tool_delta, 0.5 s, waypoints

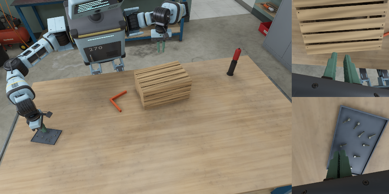R -633 904 614, 0 100 0, 30 0 -95, 2. L 61 625 969, 0 100 -1, -100 0 0, 16. Base. Camera 931, -3 73 69, 100 4 0

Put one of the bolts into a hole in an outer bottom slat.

R596503451469487449498 L545542511488507544499
